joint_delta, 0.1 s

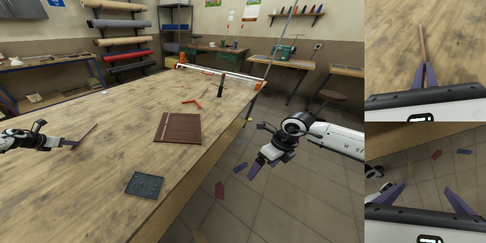R joints 83 48 -94 92 -95 81 8, 495 -264 834, 0 0 -100, 59 -80 0, 128. L joints 61 74 -96 40 -32 35 -57, 498 733 782, 61 6 -79, 10 -99 0, 8. Torso joints 344. Base. Camera 155 17 1325, 77 15 -62, 20 -98 0

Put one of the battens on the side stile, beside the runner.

R500500500500500500500460 L558538471573418492573492 B500500500
